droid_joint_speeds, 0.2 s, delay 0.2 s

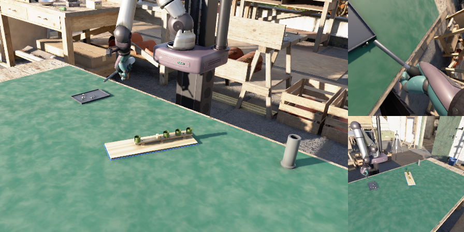R joints 66 36 26 135 111 -37 -74, 208 -189 33, -28 43 -86, -7 -90 -43, 0, tips 35 64 103, 20 38 68, 6 37 68, -9 32 64, -22 30 61. Torso joints 657. Base. Camera 1290 920 604, -71 -54 -44, -62 78 5

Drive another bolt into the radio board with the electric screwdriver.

[-0.04, -0.06, -0.09, -0.09, -0.27, 0.00, -0.43, 1.00, 0.000, 0.000, 0.000, 0.000, 0.000, 0.000, 0.000, 0.000, 0.000, 0.000, 0.000, 0.000, 0.000, 0.000, 0.000, 0.000, 0.000, 0.000, 0.00]
